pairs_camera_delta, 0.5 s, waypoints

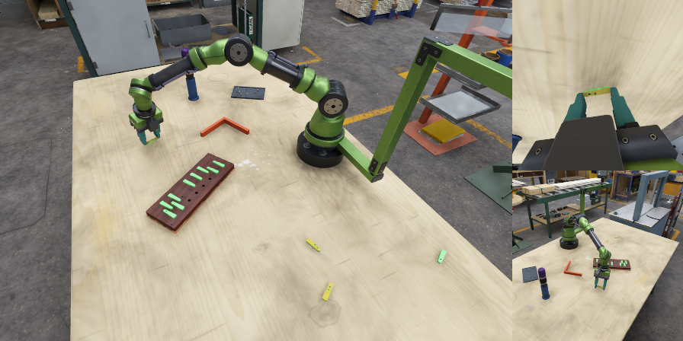R -380 -120 996, -19 54 82, -70 50 -50, 44. Camera 1430, 1 -70 -72

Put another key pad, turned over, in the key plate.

position x=+71 y=+60 z=-72 rotation rx=-0.6 ry=+25.0 rz=+25.7 grip=-5
